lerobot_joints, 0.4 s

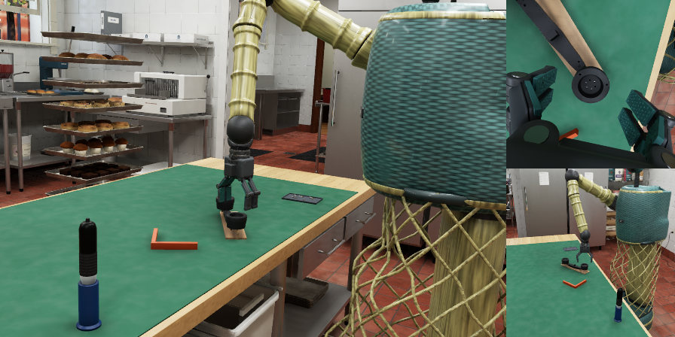R joints 121 6 25 123 -87 -26 -139, 547 -63 108, 0 -2 -100, -82 57 -1, 100. Torso joints 745. Base. Camera 323 1434 523, 12 -97 -20, -99 -13 5
{"j1.pos": 121.4, "j2.pos": 6.3, "j3.pos": 25.4, "j4.pos": 123.5, "j5.pos": -87.2, "j6.pos": -25.8, "j7.pos": -139.4, "grip.pos": 90, "t1.pos": 744.6, "forward.pos": 0.0, "left.pos": 0.0, "turn_left.pos": 0.0}

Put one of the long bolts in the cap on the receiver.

{"j1.pos": 123.4, "j2.pos": 7.4, "j3.pos": 26.3, "j4.pos": 124.4, "j5.pos": -84.0, "j6.pos": -26.9, "j7.pos": -142.3, "grip.pos": 91, "t1.pos": 744.6, "forward.pos": 0.0, "left.pos": 0.0, "turn_left.pos": 0.0}
